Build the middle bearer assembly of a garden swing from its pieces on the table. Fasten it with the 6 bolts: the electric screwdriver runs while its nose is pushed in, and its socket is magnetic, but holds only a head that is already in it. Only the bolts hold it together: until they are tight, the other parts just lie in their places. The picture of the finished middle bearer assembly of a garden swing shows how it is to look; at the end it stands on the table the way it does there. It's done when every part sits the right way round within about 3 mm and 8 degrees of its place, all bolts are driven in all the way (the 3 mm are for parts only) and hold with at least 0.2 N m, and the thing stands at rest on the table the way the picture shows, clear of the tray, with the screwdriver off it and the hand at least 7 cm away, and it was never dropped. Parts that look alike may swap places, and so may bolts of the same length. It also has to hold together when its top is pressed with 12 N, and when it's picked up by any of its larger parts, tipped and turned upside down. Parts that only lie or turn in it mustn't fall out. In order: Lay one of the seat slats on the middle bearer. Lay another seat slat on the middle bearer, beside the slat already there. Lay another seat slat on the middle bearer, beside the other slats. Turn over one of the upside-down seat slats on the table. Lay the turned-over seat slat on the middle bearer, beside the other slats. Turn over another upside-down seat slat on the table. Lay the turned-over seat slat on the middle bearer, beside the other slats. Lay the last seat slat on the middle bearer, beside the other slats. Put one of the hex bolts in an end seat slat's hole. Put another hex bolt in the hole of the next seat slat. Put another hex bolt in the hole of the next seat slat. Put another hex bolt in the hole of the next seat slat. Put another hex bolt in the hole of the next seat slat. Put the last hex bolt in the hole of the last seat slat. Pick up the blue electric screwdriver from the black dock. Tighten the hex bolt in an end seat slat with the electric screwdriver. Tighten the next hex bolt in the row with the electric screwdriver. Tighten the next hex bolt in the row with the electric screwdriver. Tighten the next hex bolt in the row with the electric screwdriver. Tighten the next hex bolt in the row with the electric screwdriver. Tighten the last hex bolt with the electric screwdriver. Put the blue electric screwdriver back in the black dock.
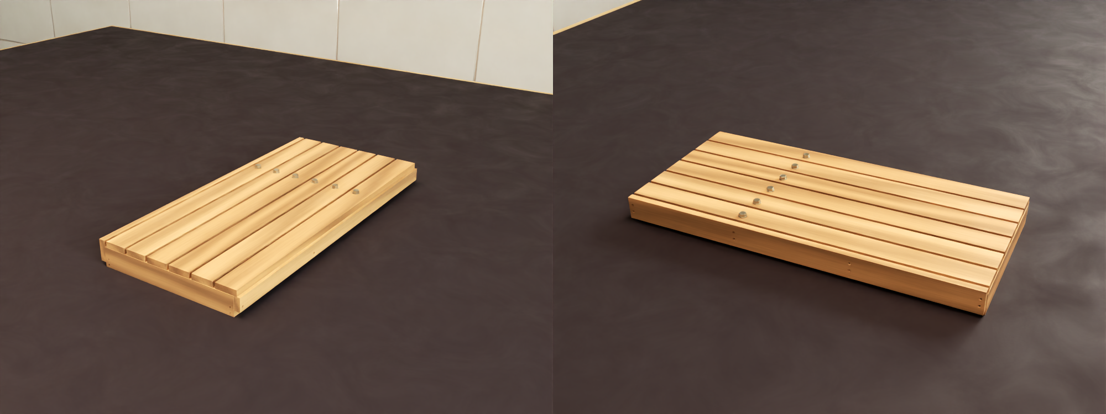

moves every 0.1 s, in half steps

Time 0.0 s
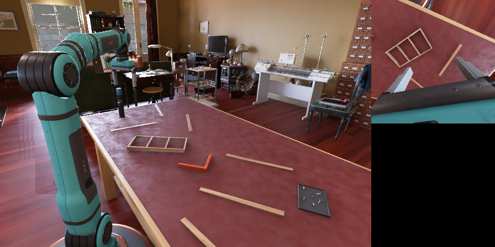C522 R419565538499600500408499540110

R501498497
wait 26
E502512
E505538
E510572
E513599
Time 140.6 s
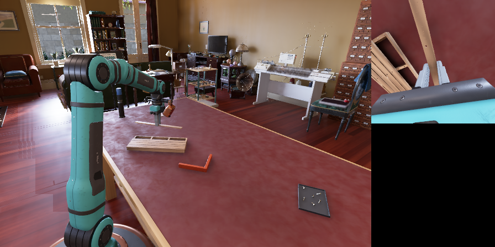C522 R456631558498600496530504595020

R521486386483478506500
R521498381482476503500
R521506387482478503500
R514516407484482503500
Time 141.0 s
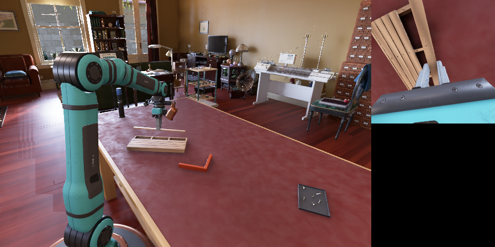C522 R460630541496599487518513598020

R513522426488486502500
R509530452492490501500
R504532471
R500528486
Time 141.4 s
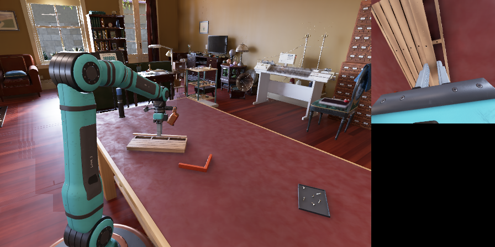C522 R461635531496598482511518598020

R499524494
R500514498
R500508498
R500502498
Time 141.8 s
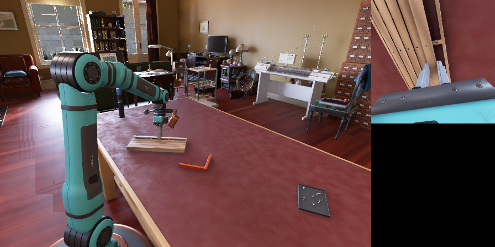C522 R461639531496598482511519598020

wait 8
R500500498
R500502498
R500504498500500498500
R500506498
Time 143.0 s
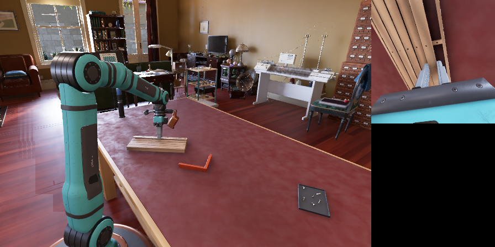C522 R462640530497598482511519598020

hold
hold
hold
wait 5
R500498500500500500506
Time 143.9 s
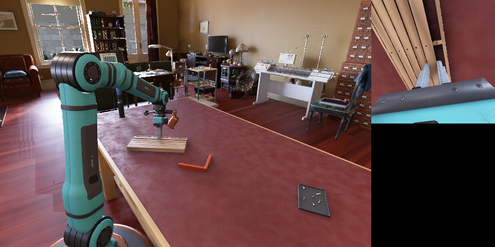C522 R462640530497598481511519598020

hold
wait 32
R500496498
R500492498
R500484498500498500505
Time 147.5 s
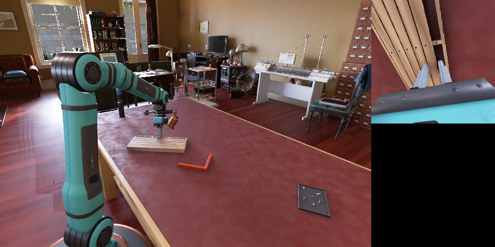C522 R462640531497598481511519598026

R500472500
R499464508500494500500
R501460524502488500500
R502462542502478500500
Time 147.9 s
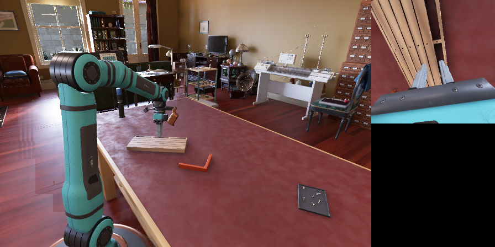C522 R462635532498598482508519598031

R503470562502466500500
R506476582504454500504
R507488602506444500500
R509492615508438503500
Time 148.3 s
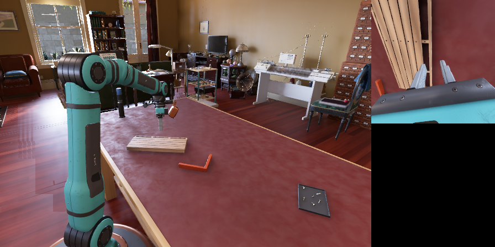C522 R463631545503599483484517597035

R506498623508436503500
R505498626507434504500
R504500625507434503500
R504500627507434504500
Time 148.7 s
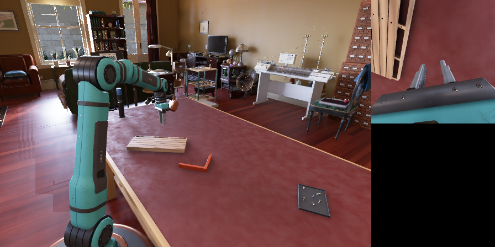C522 R464631567506599489447513584035

R501500629507434504500
R503498629506434505504
R504496629506434506500
R507494625505434506500
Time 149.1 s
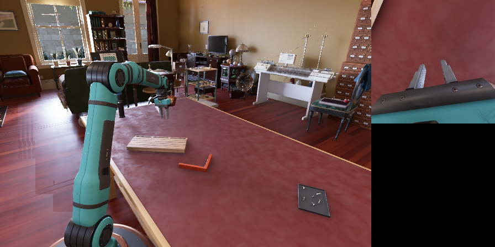C522 R464631587507600494421509561039

R506496625505434507500
R504498623504434507500
R503498623503434507500
R502498621504434505500
